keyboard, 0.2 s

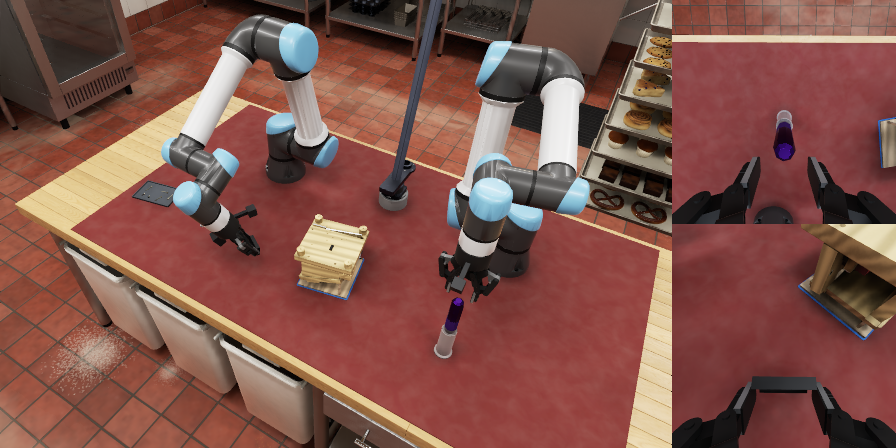R -242 1060 1003, 44 87 23, 47 0 -88, 58. L 304 878 696, 0 100 -1, -86 0 51, 50. Camera 1143, 1 70 72, 100 -2 0

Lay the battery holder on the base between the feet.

R> d2 r45 w1 k5 q4 j8 x13
